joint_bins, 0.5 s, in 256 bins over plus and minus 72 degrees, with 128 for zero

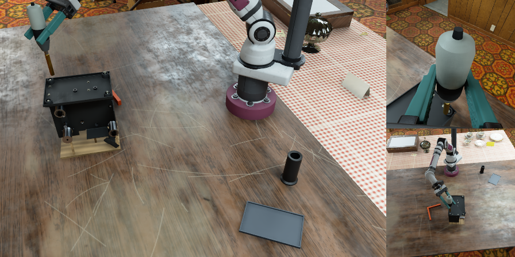R joints 67 37 71 52 61 71, 403 -477 339, 87 -15 -47, -17 -99 0, 36. Camera 1024 250 795, -68 -31 -66, -42 91 1

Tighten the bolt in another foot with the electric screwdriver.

134 97 176 139 128 106 0
